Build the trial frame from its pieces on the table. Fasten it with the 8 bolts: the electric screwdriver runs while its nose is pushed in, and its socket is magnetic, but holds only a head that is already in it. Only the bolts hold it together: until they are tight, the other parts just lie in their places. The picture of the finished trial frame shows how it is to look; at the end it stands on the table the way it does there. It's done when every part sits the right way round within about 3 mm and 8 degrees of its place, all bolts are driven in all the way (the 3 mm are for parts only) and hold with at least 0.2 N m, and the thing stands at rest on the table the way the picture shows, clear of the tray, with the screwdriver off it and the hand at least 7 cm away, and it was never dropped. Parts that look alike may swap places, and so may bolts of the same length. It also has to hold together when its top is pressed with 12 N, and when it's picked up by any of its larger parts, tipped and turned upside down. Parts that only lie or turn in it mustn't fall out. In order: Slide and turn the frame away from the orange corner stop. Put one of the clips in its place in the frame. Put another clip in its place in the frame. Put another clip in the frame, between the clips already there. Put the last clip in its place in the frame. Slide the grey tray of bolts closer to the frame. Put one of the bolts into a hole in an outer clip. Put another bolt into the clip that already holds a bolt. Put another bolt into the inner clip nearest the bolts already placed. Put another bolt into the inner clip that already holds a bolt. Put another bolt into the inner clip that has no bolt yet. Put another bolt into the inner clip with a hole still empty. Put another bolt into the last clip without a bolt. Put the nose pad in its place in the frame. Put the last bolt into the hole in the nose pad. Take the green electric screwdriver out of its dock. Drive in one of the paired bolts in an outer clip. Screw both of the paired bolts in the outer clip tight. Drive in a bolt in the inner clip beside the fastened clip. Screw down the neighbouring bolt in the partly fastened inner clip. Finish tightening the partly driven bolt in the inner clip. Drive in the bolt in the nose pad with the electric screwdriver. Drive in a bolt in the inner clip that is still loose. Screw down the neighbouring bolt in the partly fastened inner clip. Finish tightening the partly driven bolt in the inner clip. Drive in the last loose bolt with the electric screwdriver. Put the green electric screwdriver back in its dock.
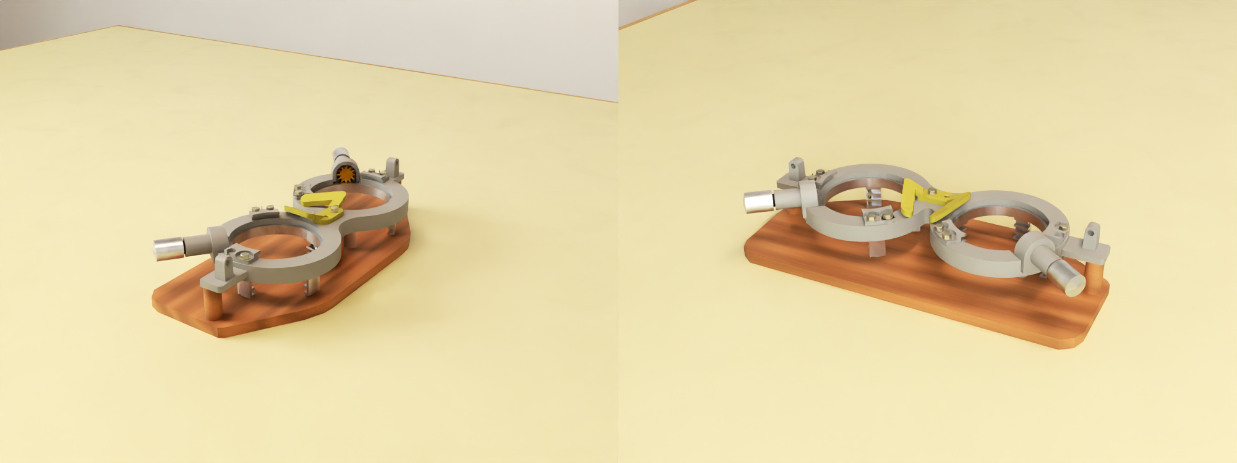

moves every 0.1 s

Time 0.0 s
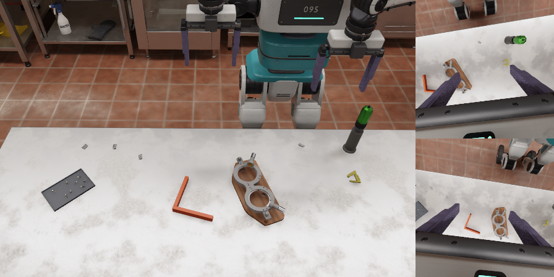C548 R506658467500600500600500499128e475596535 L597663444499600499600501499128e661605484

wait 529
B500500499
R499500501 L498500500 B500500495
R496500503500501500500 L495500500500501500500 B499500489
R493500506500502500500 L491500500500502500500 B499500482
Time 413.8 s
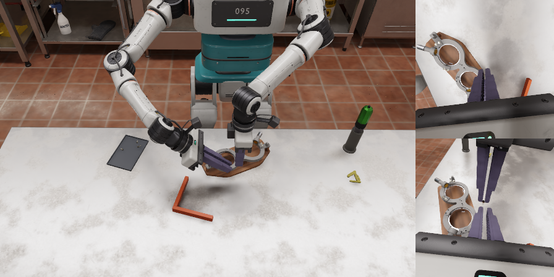C548 R521728423577564499498500400010e432675487 L529724425499600500496500400005e582636474

R473496504502500505500 L494501526500511500500
R467496507504501508500 L492504537500515500500
R461499512506503512500 L491508542500516500500
R455503516508504516500 L490511541501516500500
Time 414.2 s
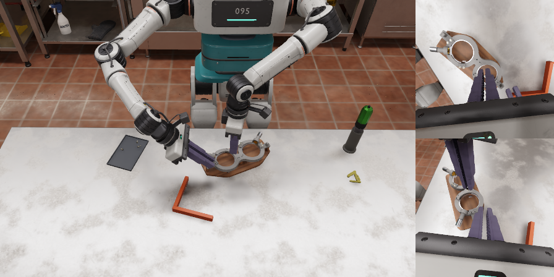C548 R506727427567574501494507400010e425670491 L526727441499600500474500403005e586630475

R451506517509505519500 L492512532502513500500
R449509518509505521500 L495512521501509500500
R449511520509505521500e489481506 L497510511
R450511521508506521500 L499507504500501500500
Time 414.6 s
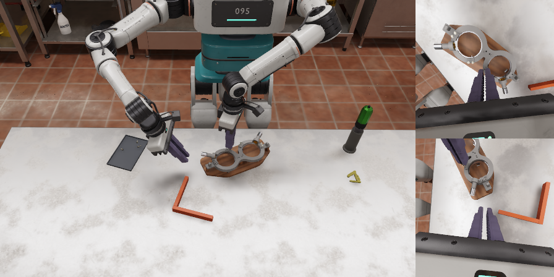C548 R483731435542591508482516403010e419661494 L524731449499600501464500407005e586630475

R451510521508506521500
R451509521507506522500
R450508521506506522500
R448508520506507522500
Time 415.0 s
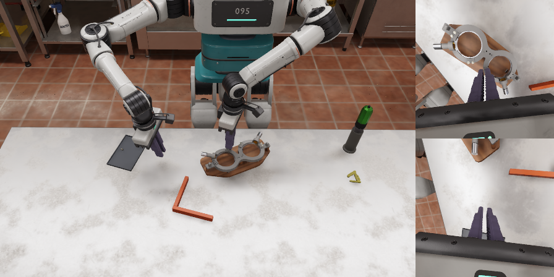C548 R461735445512598514467517407010e415657498 L524732449499600501464500407005e586631475

R448507519506507522500
R449507520505507522500
R450508519504506522500
R451509519503506522500e498497502
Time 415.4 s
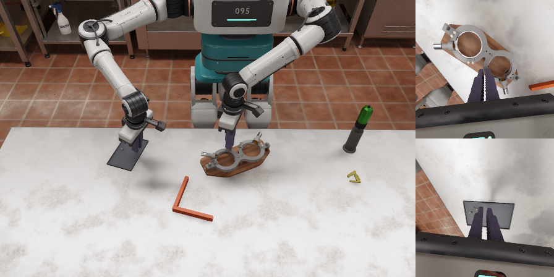C548 R439739453481596521453510413010e412655500 L524732449499600501464500407005e586631475

R457508516502506519500
R464506513502505516500
R474504510501503512500
R483502506501501508500
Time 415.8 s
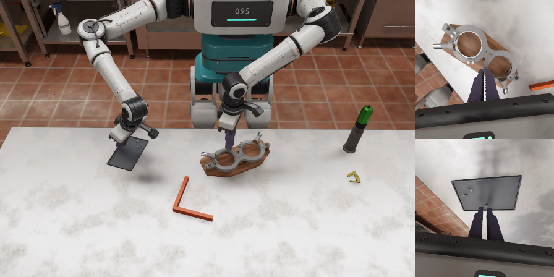C548 R424741459463589525446501416010e412655501 L524732449499600501464500407005e586631475

R492501503
R498501501500500501500
hold
hold
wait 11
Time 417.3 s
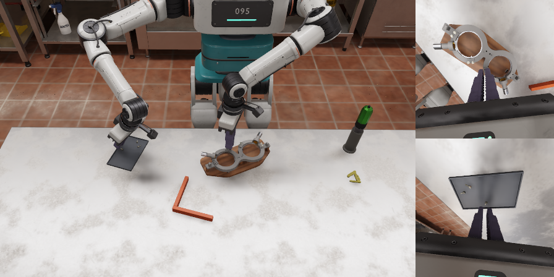C548 R423741459461589525446500416010e412655501 L524732449499600501464500407005e586631475

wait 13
L500500499
R500501500 L500501499
R499503500 L500502500
R499505500 L500502499500501500500
